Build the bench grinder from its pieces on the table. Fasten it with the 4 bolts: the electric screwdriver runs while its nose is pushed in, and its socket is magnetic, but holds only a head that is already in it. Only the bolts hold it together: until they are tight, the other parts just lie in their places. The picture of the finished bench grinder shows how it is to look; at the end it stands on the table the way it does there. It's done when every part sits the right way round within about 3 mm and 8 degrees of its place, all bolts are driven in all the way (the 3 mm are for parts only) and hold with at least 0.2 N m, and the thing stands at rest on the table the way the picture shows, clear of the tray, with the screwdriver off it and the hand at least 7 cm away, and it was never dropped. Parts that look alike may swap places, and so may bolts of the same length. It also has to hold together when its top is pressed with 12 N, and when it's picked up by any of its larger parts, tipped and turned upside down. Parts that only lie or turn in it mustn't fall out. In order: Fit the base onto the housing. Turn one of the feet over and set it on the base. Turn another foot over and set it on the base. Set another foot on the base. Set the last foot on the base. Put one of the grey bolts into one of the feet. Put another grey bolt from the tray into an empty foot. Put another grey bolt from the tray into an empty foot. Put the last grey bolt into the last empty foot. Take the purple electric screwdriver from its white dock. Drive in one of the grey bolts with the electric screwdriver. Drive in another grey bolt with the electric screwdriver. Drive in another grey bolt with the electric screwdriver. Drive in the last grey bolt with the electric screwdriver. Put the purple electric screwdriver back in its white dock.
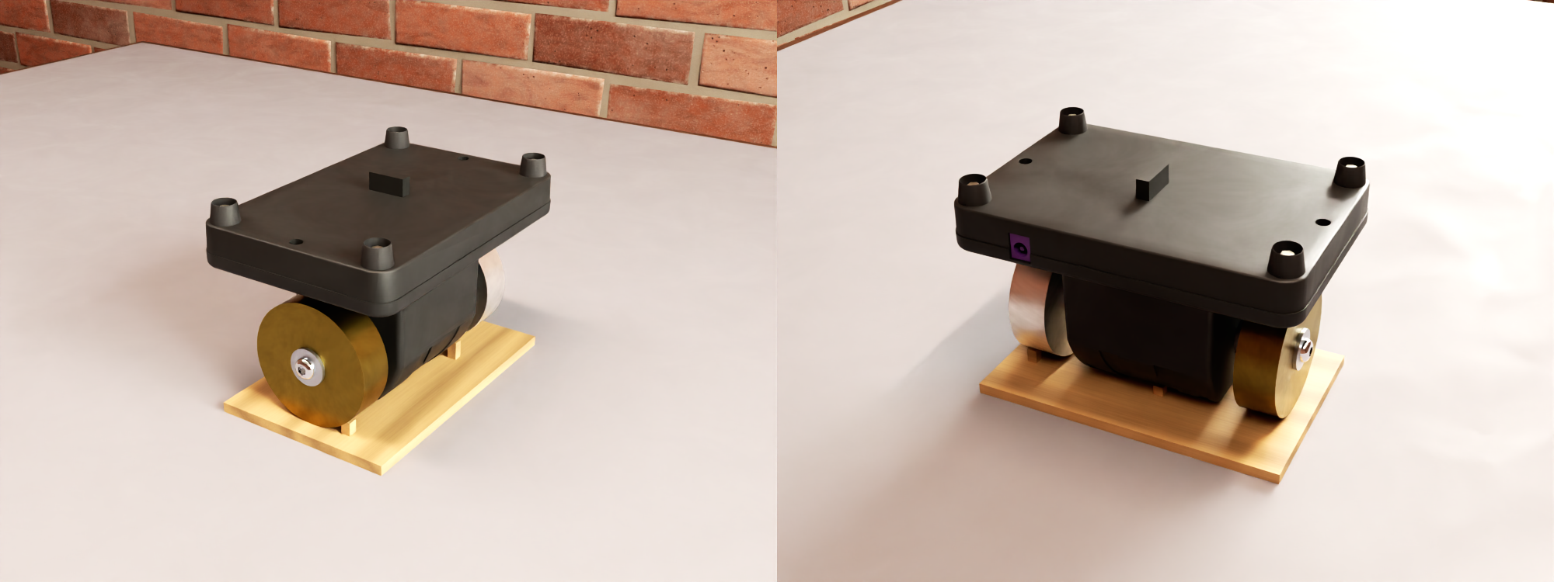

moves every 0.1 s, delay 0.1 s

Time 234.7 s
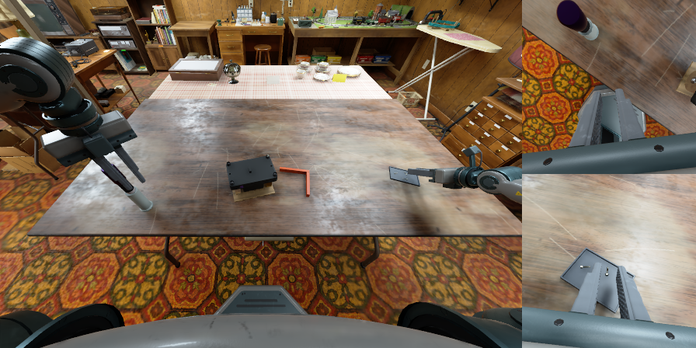C551 R662646370496569572600500506025e665565243 L416597317499600500571500570022e342540277 E500550

R499507503
R498511504501502500495
R498512505501502500500
R498510504500502500500
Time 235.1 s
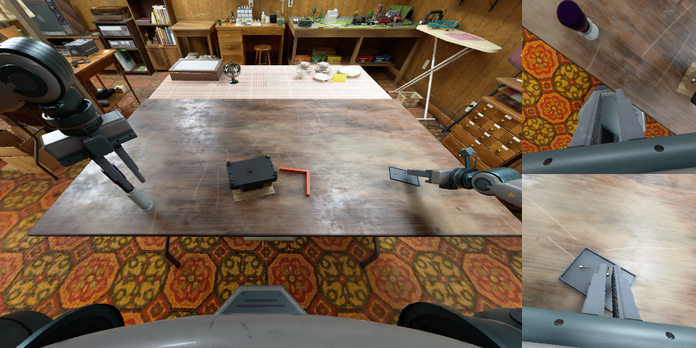C551 R662649371496569573600500505010e664567244 L416597317499600500571500570022e342540277 E500550

R499506503
hold
hold
hold
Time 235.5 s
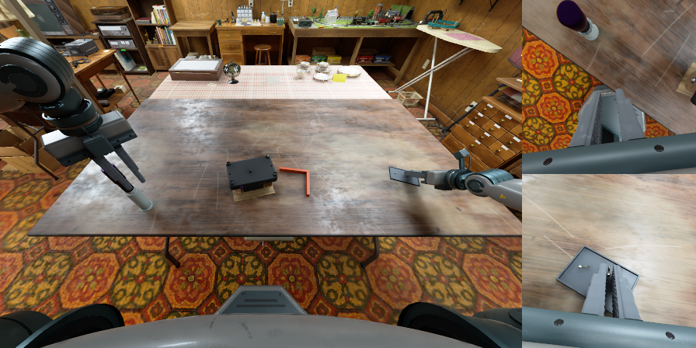C551 R662652372497569573600500503010e664570246 L416597317499600500571500570022e342540277 E500550

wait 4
R500500500
hold
R499501500
R499501500
R499502500
